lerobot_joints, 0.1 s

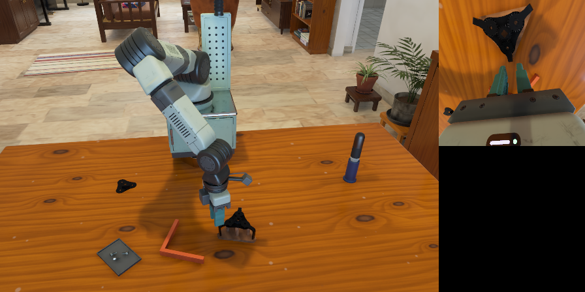R joints 27 61 45 106 117 -43 -51, 466 16 86, -1 1 -100, 97 26 -1, 22. Camera 1198 -45 817, -83 8 -55, 10 99 -1
{"j1.pos": 27.1, "j2.pos": 60.9, "j3.pos": 44.6, "j4.pos": 106.0, "j5.pos": 117.1, "j6.pos": -42.9, "j7.pos": -50.9, "grip.pos": 23}

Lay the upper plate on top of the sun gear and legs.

{"j1.pos": 27.3, "j2.pos": 60.8, "j3.pos": 44.6, "j4.pos": 106.2, "j5.pos": 117.0, "j6.pos": -42.7, "j7.pos": -50.9, "grip.pos": 42}
